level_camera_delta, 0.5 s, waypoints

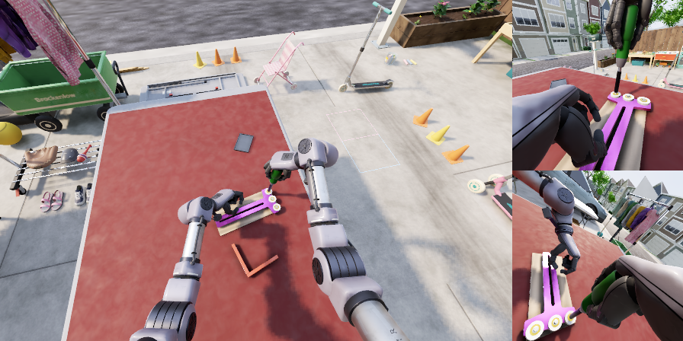R 73 695 406, -14 99 2, -93 -14 33, 23, tips 15 28 124, 22 65 125, 5 67 125, -12 43 56, -28 40 51. L -68 826 340, 54 84 -7, -32 13 -94, 5, tips 16 -32 108, 22 -60 109, 5 -44 74, -11 -40 66, -27 -38 59. Base. Head 0 58. Camera 1627, 0 85 53, 100 0 0

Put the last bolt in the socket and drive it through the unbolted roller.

R490500505496500493485t504531487i499484494m500485493r500500500l500500500 L500500500500500500499t500500500i500500500m500500500r500500500l500500500 B500500500 E501500
